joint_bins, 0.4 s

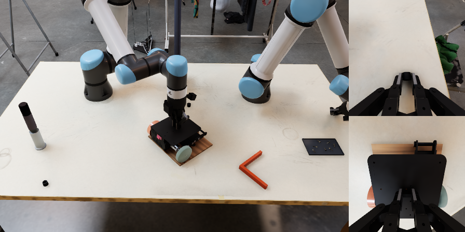R joints 36 15 108 123 90 -95, 423 3 120, 0 0 -100, 76 65 0, 17. L joints -63 19 126 123 126 -56, 228 772 27, -65 0 -76, 0 100 0, 19. Camera 1334 13 937, -76 -2 -65, -2 100 0

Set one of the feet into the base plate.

128 128 128 128 128 128 97 128 128 128 128 128 128 97
